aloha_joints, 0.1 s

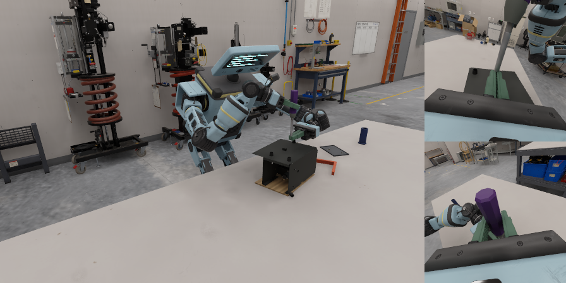R joints 95 19 -30 101 -117 73 2, 617 -34 366, 54 76 -37, 82 -58 0, 27. L joints 94 23 -57 76 -53 50 -65, 612 -31 220, 3 -99 -15, -100 -3 0, 1. Torso joints 355. Base. Camera 1352 -924 624, -79 50 -35, 54 84 -4
[1.632, 0.397, -0.990, 1.322, -0.930, 0.881, -1.138, 0.01, 1.665, 0.334, -0.526, 1.771, -2.036, 1.273, 0.028, 0.25, 0.355, 0.000, 0.000, 0.000]

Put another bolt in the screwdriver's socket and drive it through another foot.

[1.631, 0.396, -0.986, 1.323, -0.926, 0.879, -1.140, 0.03, 1.662, 0.333, -0.527, 1.771, -2.037, 1.272, 0.031, 0.00, 0.355, 0.000, 0.000, 0.000]
